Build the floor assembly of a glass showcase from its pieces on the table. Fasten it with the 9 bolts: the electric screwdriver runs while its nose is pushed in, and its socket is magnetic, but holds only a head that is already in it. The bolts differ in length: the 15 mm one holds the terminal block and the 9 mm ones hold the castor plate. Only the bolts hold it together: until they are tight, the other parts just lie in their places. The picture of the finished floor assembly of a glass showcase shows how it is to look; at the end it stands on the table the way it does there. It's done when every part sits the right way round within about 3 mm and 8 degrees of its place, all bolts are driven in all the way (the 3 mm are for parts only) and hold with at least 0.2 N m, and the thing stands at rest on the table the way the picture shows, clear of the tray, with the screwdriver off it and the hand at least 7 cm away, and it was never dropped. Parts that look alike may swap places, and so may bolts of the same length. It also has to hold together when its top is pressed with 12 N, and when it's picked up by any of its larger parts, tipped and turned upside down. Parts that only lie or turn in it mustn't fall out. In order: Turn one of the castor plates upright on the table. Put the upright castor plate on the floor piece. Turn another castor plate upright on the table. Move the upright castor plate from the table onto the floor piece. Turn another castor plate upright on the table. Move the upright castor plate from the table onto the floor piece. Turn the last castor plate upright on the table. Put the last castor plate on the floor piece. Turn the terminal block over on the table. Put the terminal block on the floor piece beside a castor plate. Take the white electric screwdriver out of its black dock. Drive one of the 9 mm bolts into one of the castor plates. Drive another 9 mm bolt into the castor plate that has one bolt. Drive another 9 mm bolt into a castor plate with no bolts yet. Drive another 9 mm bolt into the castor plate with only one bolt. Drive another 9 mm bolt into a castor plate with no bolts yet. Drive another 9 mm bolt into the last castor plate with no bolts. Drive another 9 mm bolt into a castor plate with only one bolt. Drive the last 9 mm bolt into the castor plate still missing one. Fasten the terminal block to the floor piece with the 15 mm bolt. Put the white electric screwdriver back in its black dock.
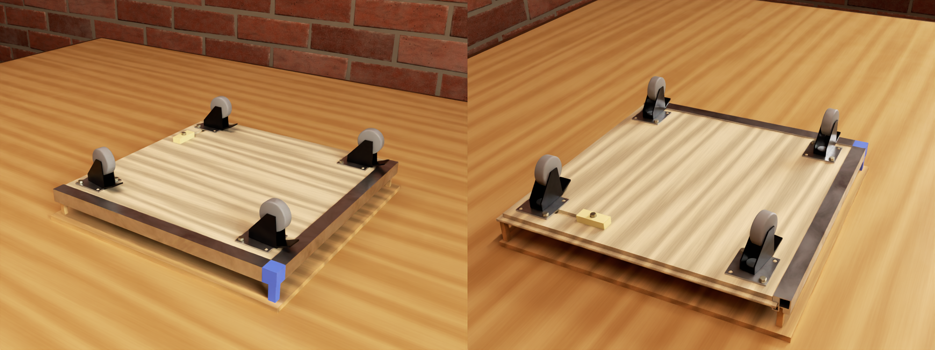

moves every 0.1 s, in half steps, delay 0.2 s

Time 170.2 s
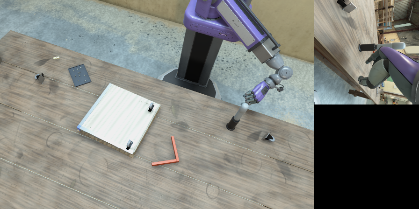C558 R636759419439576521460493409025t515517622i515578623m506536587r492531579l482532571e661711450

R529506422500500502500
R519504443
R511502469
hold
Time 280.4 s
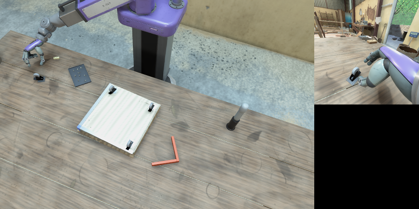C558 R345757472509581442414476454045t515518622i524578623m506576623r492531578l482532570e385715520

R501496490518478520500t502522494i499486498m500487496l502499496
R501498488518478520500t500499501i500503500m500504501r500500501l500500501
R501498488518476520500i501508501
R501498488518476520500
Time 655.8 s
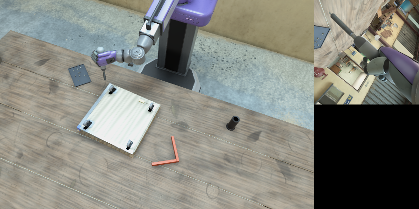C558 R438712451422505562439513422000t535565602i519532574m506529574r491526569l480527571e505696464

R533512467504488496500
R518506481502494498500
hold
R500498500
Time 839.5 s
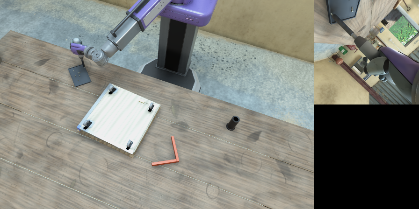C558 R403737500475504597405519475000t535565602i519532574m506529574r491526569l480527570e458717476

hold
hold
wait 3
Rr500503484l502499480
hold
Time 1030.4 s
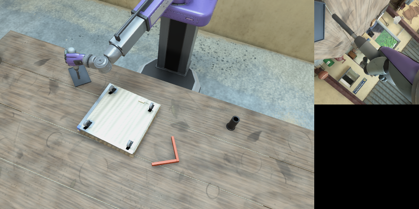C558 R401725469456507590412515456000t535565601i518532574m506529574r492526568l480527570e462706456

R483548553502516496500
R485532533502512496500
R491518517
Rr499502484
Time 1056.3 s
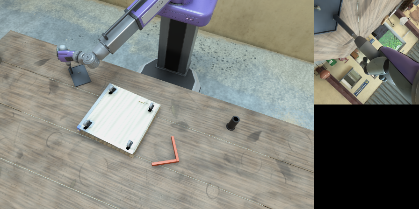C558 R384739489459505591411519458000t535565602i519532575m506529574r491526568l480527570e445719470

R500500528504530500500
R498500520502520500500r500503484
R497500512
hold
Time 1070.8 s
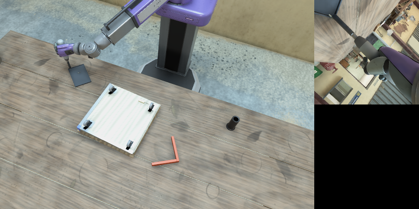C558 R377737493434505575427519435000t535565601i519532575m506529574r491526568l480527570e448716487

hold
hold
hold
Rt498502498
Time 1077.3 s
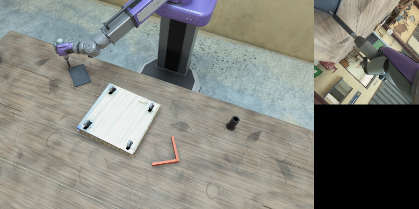C558 R376737494434505575427519435000t536565601i519532575m506529574r492526568l481527570e448717488

hold
Rt498502500l502500481
hold
hold
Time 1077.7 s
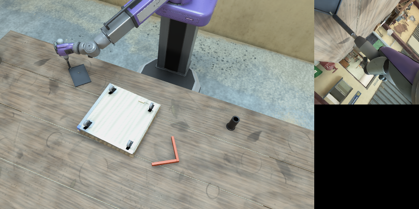C558 R376737494434505575427519435000t536565601i519532575m506529574r492526568l481527570e448717488

hold
hold
Rt499502498r499503484
hold
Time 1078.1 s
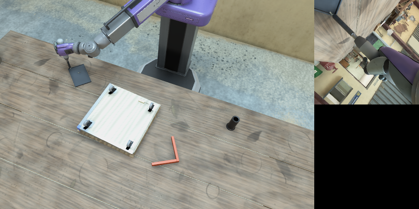C558 R376737494434505575427519435000t535565603i519532575m506529574r492526568l480527570e448717488

hold
hold
Rt499502499l502499482
hold
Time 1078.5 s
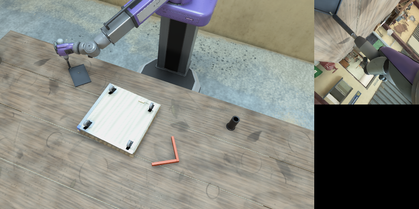C558 R376737494434505575427519435000t535565602i519532575m506529574r492526568l480527570e448717488

hold
hold
hold
hold
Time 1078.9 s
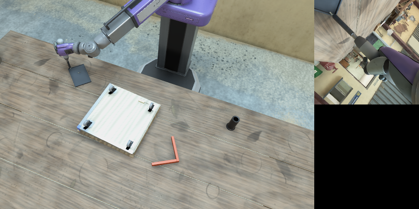C558 R376737494434505575427519435000t535565602i519532575m506529574r492526568l480527570e448717488

Rl502500482
hold
hold
hold
hold
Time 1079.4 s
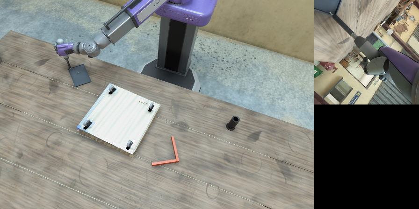C558 R376737494434505575427519435000t535565602i519532575m506529574r491526568l480527570e448717488

hold
Rl503500481
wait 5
Rr500503485
Rl502500482
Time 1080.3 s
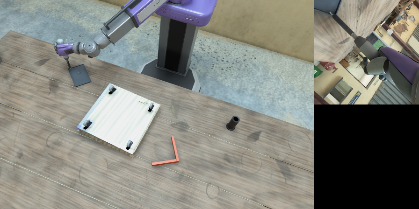C558 R376737494434505575427519435000t535565602i519532575m506529574r492526568l480527570e448717488

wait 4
R500494502
R500488502
R500488500500500500500
R498490500
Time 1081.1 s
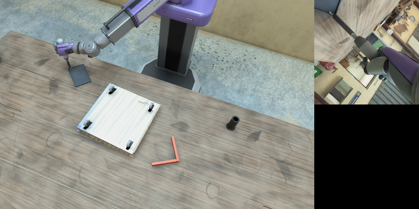C558 R376736494434505575427519435000t535565602i519532575m506529574r492526568l480527570e448716489

R498492500
hold
R502496500
hold
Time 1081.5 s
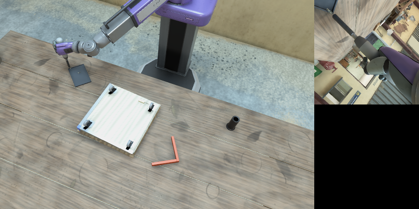C558 R376735494434504575427519435000t535565602i519532575m506529574r492526568l480527570e447715488

hold
hold
hold
hold
Rr499503485
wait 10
Rt498503499
hold
hold
hold
Rr500503484
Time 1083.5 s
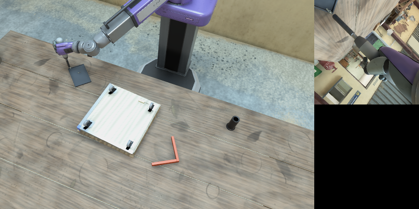C558 R376735494434504575427519435000t535566601i519532575m506529574r492526568l480527570e447715488

hold
hold
hold
Rt499502499
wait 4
Rr499503484
Rt499502498
hold
hold
hold
R502500502
R506504502
R506506502
R504504502t499502500
R504502502
R504502500
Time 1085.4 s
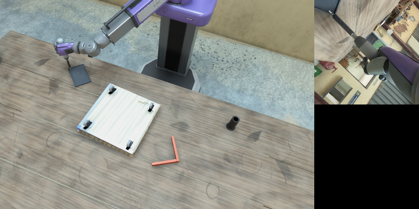C558 R377737494434504575427519435000t535566601i519532575m506529574r492526568l480527570e448716489

hold
hold
hold
Rt498502498
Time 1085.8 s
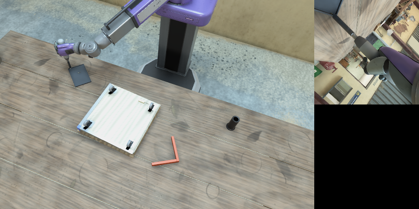C558 R377737494434504575427519435000t536565602i519532575m506529574r492526568l480527570e448717488

hold
hold
hold
hold
hold
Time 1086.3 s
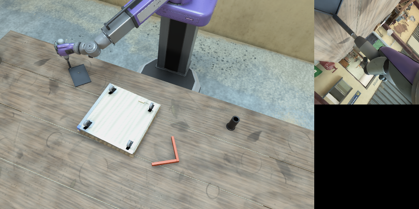C558 R377737494434504575427519435000t535565601i519532575m506529574r492526568l480527570e448717488

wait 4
Rt499502500
hold
hold
Rt499502499r500503485
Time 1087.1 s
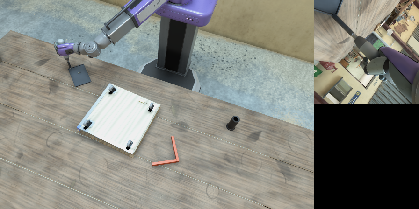C558 R377737494434504575427519435000t535565602i519532575m506529574r492526568l480527570e448717488

hold
hold
Rt499502498
hold
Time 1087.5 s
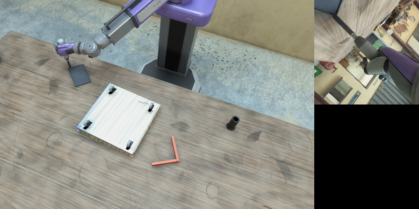C558 R377737494434504575427519435000t535565602i519532575m506529574r492526568l480527570e448717488

hold
hold
hold
hold
hold
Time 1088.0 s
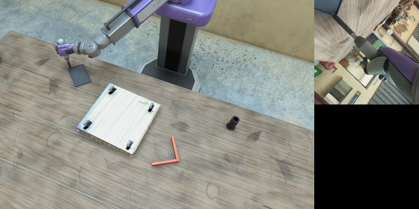C558 R377737494434504575427519435000t535565601i519532575m506529574r492526569l480527570e448717488

hold
hold
hold
hold
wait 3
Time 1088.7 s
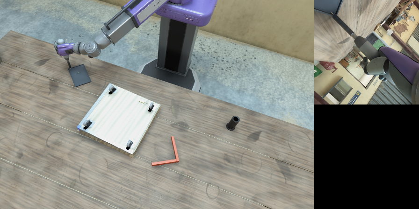C558 R377737494434504575427519435000t535565601i519532575m506529574r492526569l480527570e448717488

Rt499502500r499503484
hold
hold
hold
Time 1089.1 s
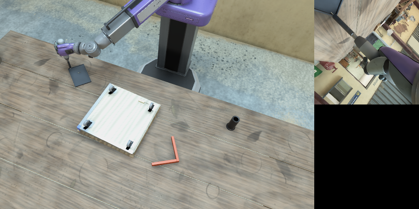C558 R377737494434504575427519435000t536565602i519532575m506529574r492526568l480527570e448717488

R500498500500496500500
R498500500500490500500t498502498
R496500498500486498500
R496500496500484498500
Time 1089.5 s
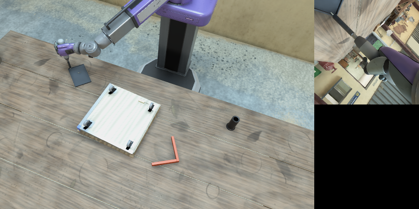C558 R377737493432504573429519432000t536565602i519532575m506529574r491526568l480527570e449717490

R498498496500482500500
R498496498498484500500
R500498502498494500500
R503498506500510500500
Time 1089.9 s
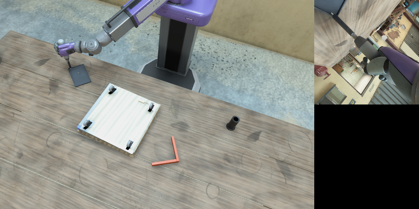C558 R376737492424504564437519424000t535565601i519532575m506529574r491526568l480527570e450717494

R507498509500520498500
R507498507498524498500
R507498507498524500500
R507498507500524500500
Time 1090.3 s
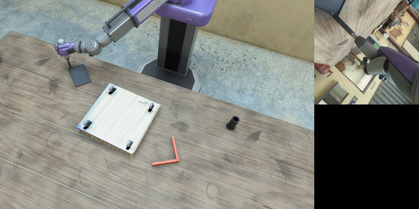C558 R377738494432504573429519432000t535565601i519532575m506529574r491526568l480527570e449717490

R509498507500524498500
R508496505500524498500
R506496502500518500500
Rr500503485
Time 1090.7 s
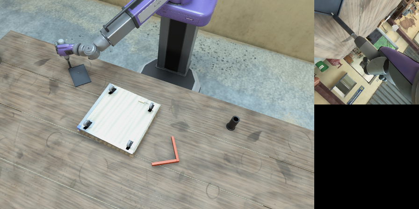C558 R379738495445504584418520446000t535565601i519532575m506529574r491526568l480527570e447717483

hold
hold
Rt499502499
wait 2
R500492502
R500486502498498500500
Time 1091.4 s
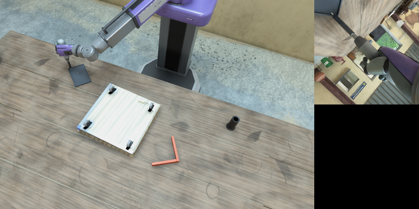C558 R379738495448504585417519448000t535565601i519532575m506529574r492526568l480527570e446717482

R498486500498490500500
R494492498500482500500
R492492495500476498500
R495492494500478498500
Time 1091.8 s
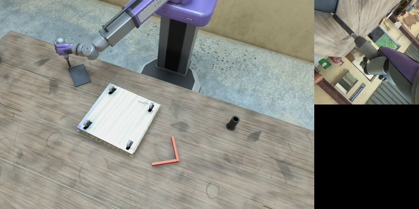C558 R378736495442503582420519443000t535565601i519532575m506529574r492526568l480527570e447716484

R498494496500486500500
Rt499503499
hold
hold
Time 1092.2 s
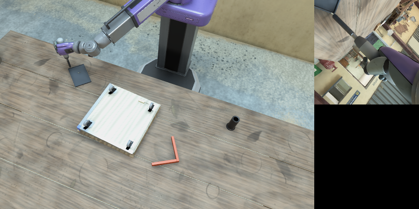C558 R377735494434503575427520435000t535565601i519532575m506529574r492526568l480527570e448715488

hold
hold
Rt499502499
hold
Rr499503484
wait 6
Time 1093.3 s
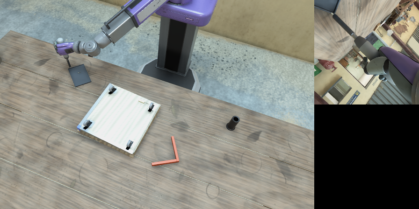C558 R377735494434503575427520435000t536565602i519532575m506529574r492526568l480527570e448715488

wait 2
R502492500
R502484498
R511472487498498500500
R524460472498494500500
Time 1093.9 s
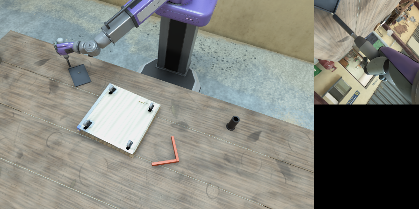C558 R377734493434503575427520435000t536565602i519532575m506529574r492526568l480527570e449714488

R538456455498492502500
R547458442496488502500
R554460430496486502500
R556462428498486502500t498502499
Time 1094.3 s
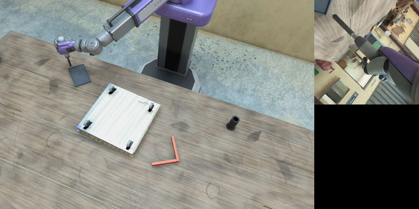C558 R383727486431503572430518431000t536565602i519532575m506529574r492526568l480527570e456707484

R556462427498486502500
R557464425498486502500
R558468427498486502500
R560470427496486500500
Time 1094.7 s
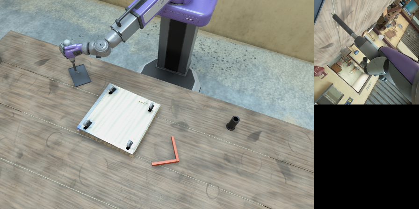C558 R395719469423503564437516424000t535565602i519532575m506529574r492526568l480527570e468701475

R560472427496484500500
R559476425498484500500
R557478423498486500500
R557480421498486500500
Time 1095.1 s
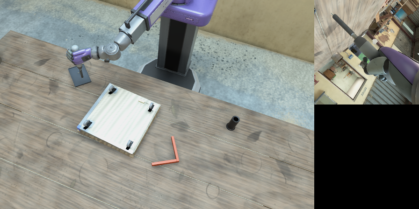C558 R407713453417503555446515417000t535565602i519532575m506529574r492526568l480527570e479697467

R555484422498486500500r500503485
R555486420498486500500
R555488420498486500500t499501498
R559490423498486498500
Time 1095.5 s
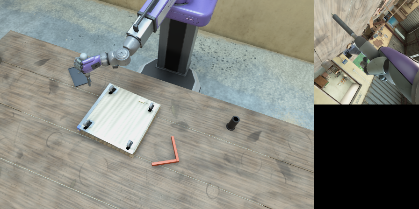C558 R419710435411503546454514412000t535565602i519532575m506529574r492526568l480527570e489695456

R559490423500486498500
R559488423500486498500
R559488423498488498500
R561490417498488498500t499502500
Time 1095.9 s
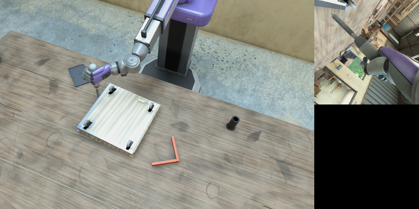C558 R432708417407503537463514408000t535565601i519532574m506529574r492526568l480527570e498693445

R561492417500488498500
R559494419500488498500
R557498421500488498500
R557502419502488498500
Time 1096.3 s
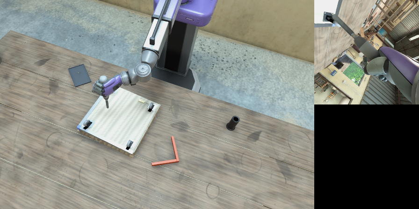C558 R445707398405504529471514405000t535565601i519532574m506529574r492526568l480527570e508692432

R559506417502490498500t499502500
R559510419500490496500
R559512419502490496500
R557514421502490498500
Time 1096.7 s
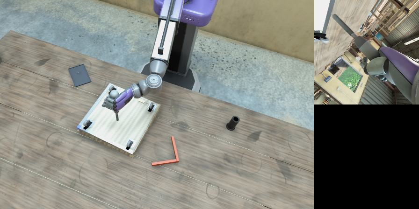C558 R457708380403504522479516404000t535565602i519532574m506529574r492526568l480527569e517694418

R551520424502492498500t499502498
R542524431504492496500r499503484
R530530450
R518538473500496498500
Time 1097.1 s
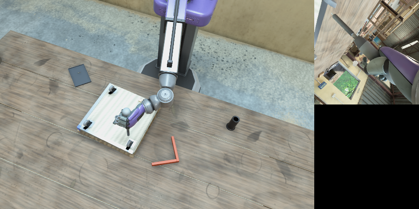C558 R469713362401504517484518403000t536565602i519532575m506529574r492526568l480527569e526698404

R507542493
R498542504500498498500
R496532506
R496522506
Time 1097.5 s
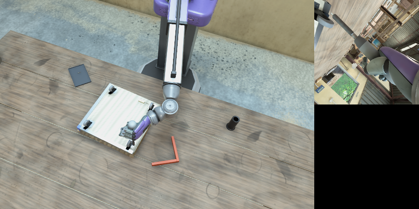C558 R473721356401504514487520403000t536565602i519532575m506529574r492526568l480527569e528706400

R498510504
R498502502
hold
Rt498502499
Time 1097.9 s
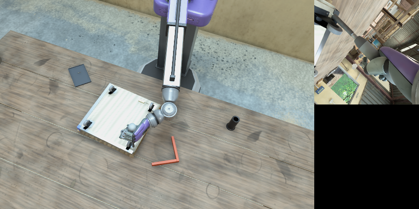C558 R472726357401504514487520403000t536565602i519532575m506529574r492526568l480527569e527709401

hold
hold
hold
hold
